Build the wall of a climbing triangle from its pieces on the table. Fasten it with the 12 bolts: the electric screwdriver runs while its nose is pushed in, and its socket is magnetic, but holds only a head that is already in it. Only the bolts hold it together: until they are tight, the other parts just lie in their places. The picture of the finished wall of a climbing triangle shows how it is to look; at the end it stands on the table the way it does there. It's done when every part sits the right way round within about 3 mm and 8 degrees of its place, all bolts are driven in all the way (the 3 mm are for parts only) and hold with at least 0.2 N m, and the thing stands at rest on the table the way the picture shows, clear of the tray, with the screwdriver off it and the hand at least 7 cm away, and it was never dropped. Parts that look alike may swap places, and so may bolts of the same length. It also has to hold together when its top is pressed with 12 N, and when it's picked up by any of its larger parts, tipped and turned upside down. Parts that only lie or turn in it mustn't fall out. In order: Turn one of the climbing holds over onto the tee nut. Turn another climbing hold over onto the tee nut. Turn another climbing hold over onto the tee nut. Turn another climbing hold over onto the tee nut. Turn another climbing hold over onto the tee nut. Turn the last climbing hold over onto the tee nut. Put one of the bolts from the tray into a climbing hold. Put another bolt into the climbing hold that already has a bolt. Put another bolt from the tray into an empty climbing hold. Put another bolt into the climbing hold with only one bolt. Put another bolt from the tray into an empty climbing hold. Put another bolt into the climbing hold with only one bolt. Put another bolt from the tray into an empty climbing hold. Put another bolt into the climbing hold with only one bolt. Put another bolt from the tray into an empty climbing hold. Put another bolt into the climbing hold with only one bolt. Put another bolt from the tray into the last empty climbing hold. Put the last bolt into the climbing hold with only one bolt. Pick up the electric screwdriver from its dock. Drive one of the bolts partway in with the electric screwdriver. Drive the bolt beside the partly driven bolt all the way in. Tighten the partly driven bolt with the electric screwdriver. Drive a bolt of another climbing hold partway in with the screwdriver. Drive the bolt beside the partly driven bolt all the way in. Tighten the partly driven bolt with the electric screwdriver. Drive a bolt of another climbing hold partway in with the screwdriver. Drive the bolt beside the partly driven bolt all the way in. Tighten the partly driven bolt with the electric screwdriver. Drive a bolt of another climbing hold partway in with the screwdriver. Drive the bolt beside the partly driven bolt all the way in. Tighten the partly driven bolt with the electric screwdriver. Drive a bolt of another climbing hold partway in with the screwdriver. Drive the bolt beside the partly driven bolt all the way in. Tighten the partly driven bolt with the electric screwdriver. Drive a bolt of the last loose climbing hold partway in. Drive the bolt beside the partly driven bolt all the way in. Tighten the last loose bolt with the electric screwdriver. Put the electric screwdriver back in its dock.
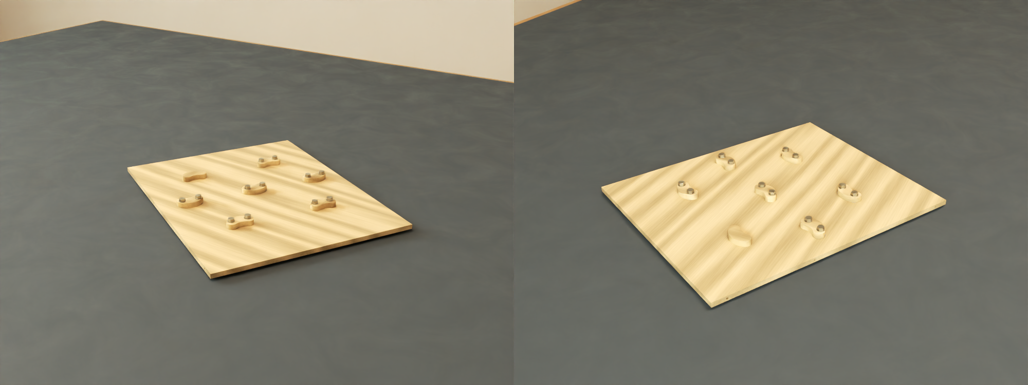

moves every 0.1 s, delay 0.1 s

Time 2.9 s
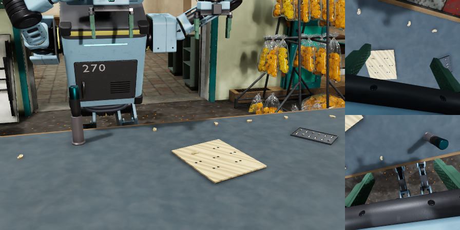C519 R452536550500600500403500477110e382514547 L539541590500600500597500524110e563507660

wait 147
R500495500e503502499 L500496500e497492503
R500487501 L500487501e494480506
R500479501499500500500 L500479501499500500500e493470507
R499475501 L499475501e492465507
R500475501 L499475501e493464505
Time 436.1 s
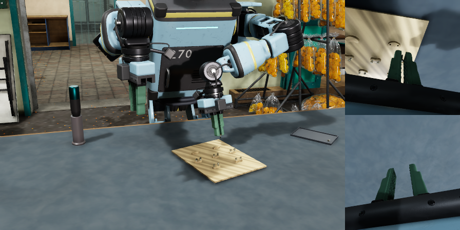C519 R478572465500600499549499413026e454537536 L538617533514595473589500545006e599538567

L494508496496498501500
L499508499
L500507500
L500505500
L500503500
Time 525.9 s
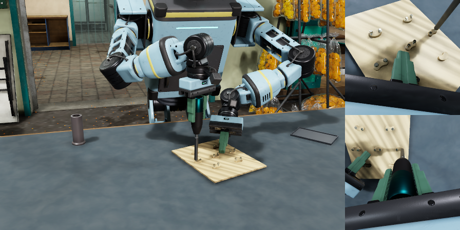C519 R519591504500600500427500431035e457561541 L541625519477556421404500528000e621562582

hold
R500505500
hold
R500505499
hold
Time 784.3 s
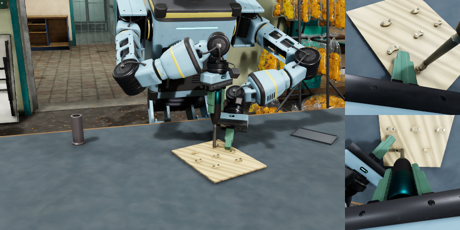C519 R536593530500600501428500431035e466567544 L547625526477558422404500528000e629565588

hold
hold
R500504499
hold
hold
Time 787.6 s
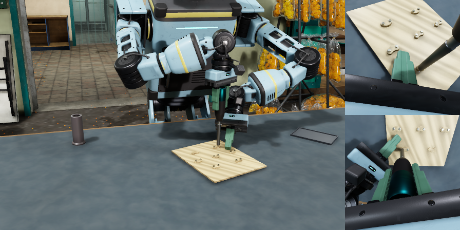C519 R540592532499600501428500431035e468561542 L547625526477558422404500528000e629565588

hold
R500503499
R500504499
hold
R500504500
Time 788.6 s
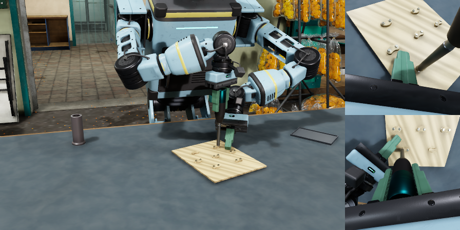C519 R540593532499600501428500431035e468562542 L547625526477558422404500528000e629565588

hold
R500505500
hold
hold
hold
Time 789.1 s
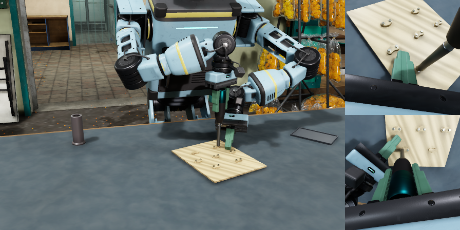C519 R540593532499600500428500431035e468562542 L547625526477558422404500528000e629565588

hold
hold
R500505499
hold
hold
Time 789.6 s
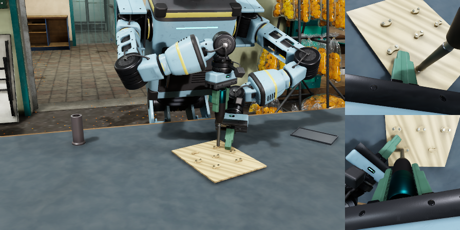C519 R540593532499600501428500431035e468562542 L547625526477558422404500528000e629565588

hold
hold
hold
hold
hold
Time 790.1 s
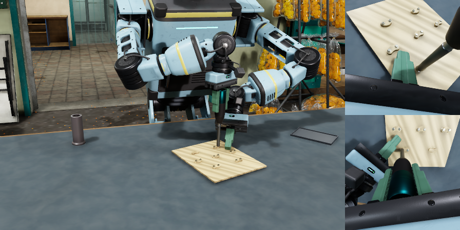C519 R540593532499600501428500431035e468562542 L547625526477558422404500528000e629565588

hold
R500505499
hold
hold
Re508525512
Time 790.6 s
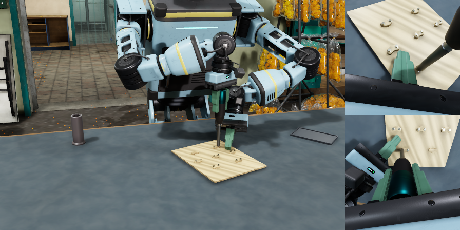C519 R540593532499600501428500431035e468562542 L547625526477558422404500528000e629565588

hold
hold
hold
hold
hold
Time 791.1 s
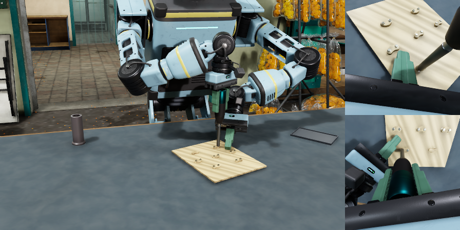C519 R540593532499600501428500431035e470568544 L547625526477558422404500528000e629565588

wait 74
R500503499
R500501499e497498498
R500498499e497493496
R500494499
R499490499e497487494
R497484500e494481491
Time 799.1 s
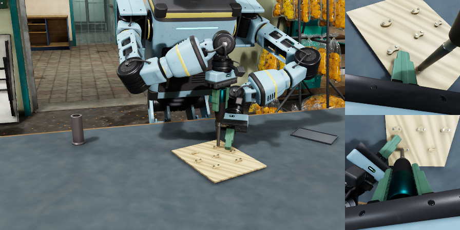C519 R540591532499600501428500431035e469564543 L547625526477558422404500528000e629565588

R491482501e488478491
R480480502e477476490
R470476503e466471490 L500507501
R462474504e458465491
R458471504e453458494 L500505501
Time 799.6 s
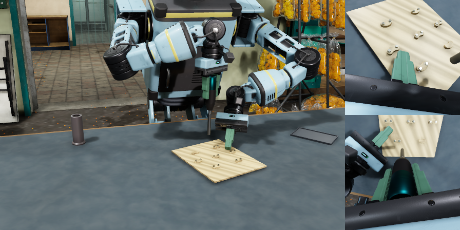C519 R527579534499600500428500431035e455549538 L547625526477558421404500528000e629565588

R454470504e450456499 L501501501
R453469505e448455506 L501495501
R453471505e450456512 L500487500
R453474505e451463517 L503482500502499501530
R452478505 L510484504506497502500
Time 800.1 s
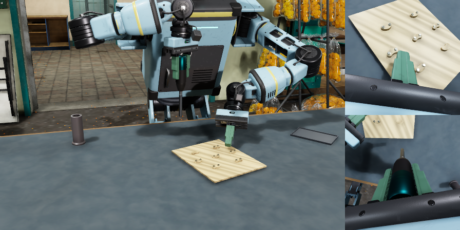C519 R505565536499600500428500431035e433530540 L547621526477559422404500528000e629562588

R453478505e455481523 L519483508510494505500
R454482505 L531486513516490507500
R455484505500500500500e460493527 L540486517521486508500
R455487505 L544485520524483509500
R455491505 L546485521525481508500
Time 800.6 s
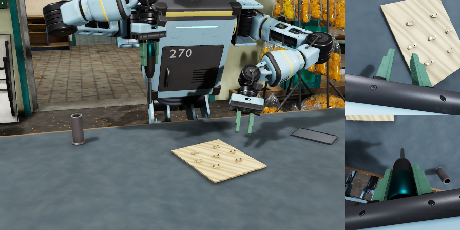C519 R477554540500600500428500431035e405521556 L565611533483579440402482503030e643546595

R454497506 L548487523526480507500
R454497505 L548483522524479505500
R454501505 L547484522524478503500
R453504504 L546484521523478502500
R453507503 L545484521522478500500
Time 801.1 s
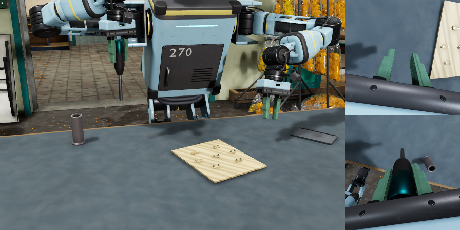C519 R452555543500600501428500431035e387525576 L591603545492597476412482457030e653534607

R454508504e478511540 L541485519520479498500
R456509505 L533488516516483497500
R457510506 L524491511512488498500
R457511505e487507540 L514494505507493498500e500492501
R461514505 L507499502
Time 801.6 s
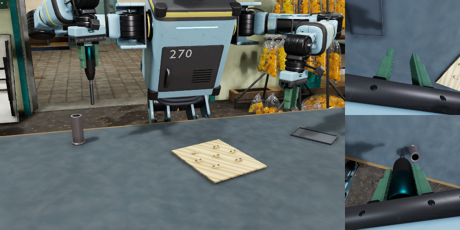C519 R430560546500600501428500431035e379529595 L606597552498600499427498432030e656531611

R469513504 L503499500501499499500
R478510504
R487508502 L501501500
R494506501 L500501500
R498504500
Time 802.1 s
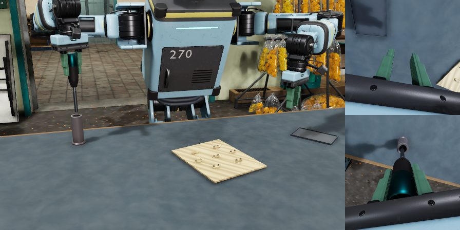C519 R417566548500600501428500431035e376532609 L607597553499600501428500431030e656530611

hold
R500500500
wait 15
R501500500
R502501500
R502503500
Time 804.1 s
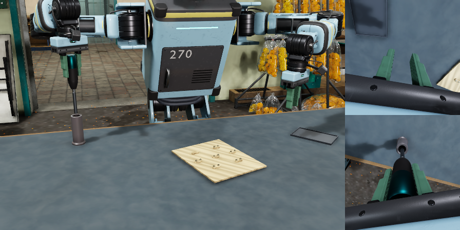C519 R417567547500600501428500431035e376532609 L607597552499600501428500431030e656530611

R501505500
R500511500
R499518500
R499526500
R500530500
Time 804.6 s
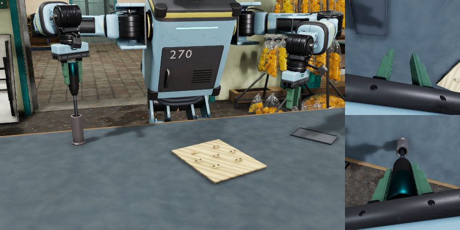C519 R417576547500600501428500431035e376532611 L607597552499600501428500431030e656530611

R501530501
R500528501
R500524500
R500519500
R500513500
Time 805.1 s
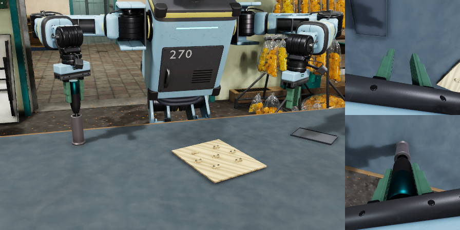C519 R417591547500600501428500431035e376531612 L607597552499600501428500431030e656530611

R500508500
R500504500
R501502500
R501501500
hold
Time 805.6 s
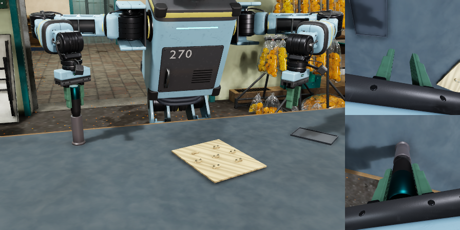C519 R417594548499600501428500431035e376531611 L607597553499600501428500431030e656530611

hold
hold
Re502471497
R501500499500500499525
R501501499
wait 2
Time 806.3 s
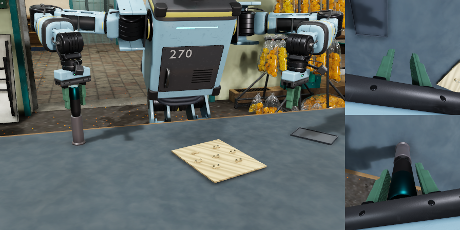C519 R417594547500600501428501431060e376524610 L607597552499600501428500431030e656530611

hold
R500498501
R500496501
R500489500
R501480500
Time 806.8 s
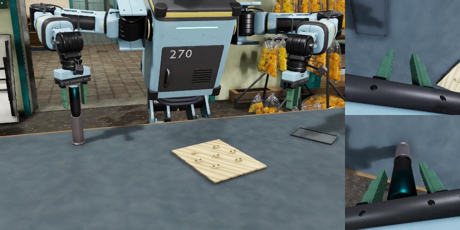C519 R417593548500600501428501431060e376524611 L607597552499600501428500431030e656530611

R501472500
R501465499
R500465499
R500470500
R500479500
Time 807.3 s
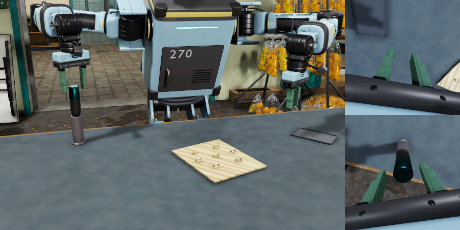C519 R417578547500600501428500431060e376523612 L607597552499600501428500431030e656530611

R500489500
R499496500
hold
R500499500
hold
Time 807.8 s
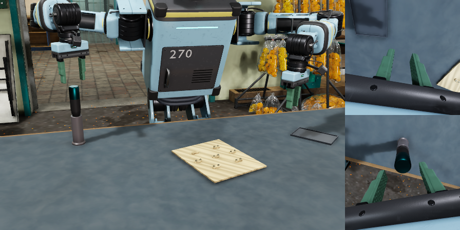C519 R417572547500600501428501431060e376523612 L607597552499600501428500431030e656530611

hold
hold
hold
hold
hold
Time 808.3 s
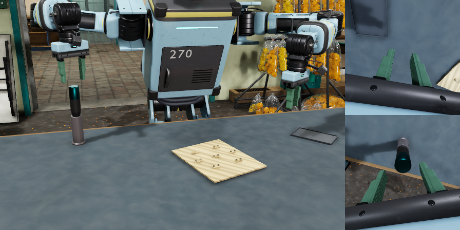C519 R417571547500600501428501431060e376523612 L607597552499600501428500431030e656530611

hold
hold
hold
hold
hold
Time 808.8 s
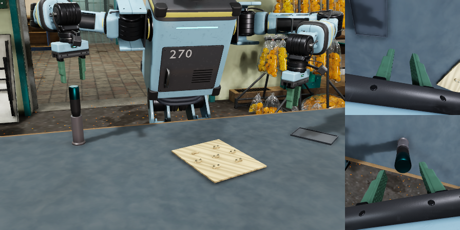C519 R417571547500600501428501431060e376523612 L607597552499600501428500431030e656530611

done
